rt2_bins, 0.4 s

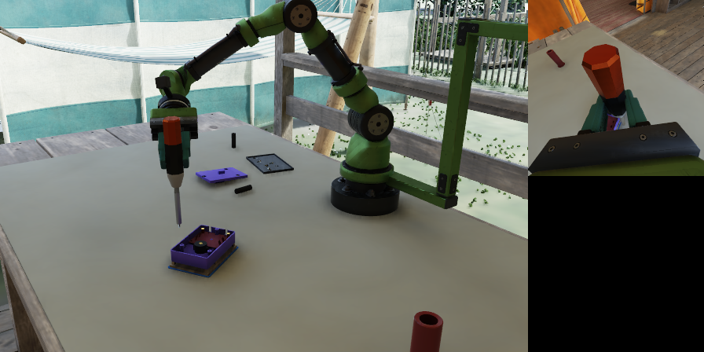R 499 -34 197, 38 76 -53, 89 -46 -2, 33. Camera 923 906 548, -53 -77 -35, -83 56 1

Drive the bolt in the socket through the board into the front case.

0 128 129 128 131 124 129 193
